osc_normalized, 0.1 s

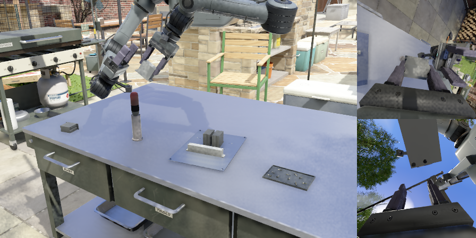R 455 -97 407, -13 65 75, -99 -15 -4, 54. L 425 -35 341, 21 -55 -81, 4 -82 57, 55. Base. Camera 1455 645 601, -82 -45 -36, -47 88 -3

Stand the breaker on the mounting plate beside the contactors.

[0.000, 0.000, 0.000, 0.000, 0.000, 0.000, -0.16, -0.009, 0.018, 0.017, 0.000, 0.000, 0.000, 0.14, 0.000, 0.000, 0.000]
